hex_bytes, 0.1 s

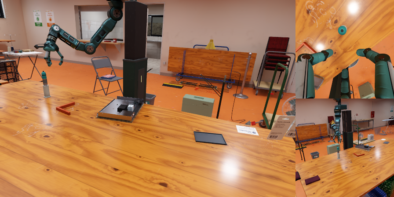R -682 245 1355, 1 100 1, 17 -1 99, 70, tips 0 -43 151, 38 22 151, -37 22 151. Base. Camera 494, 2 34 94, 100 -5 0

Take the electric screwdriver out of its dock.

8A978380880080080086F800800800800800800800800800800800800
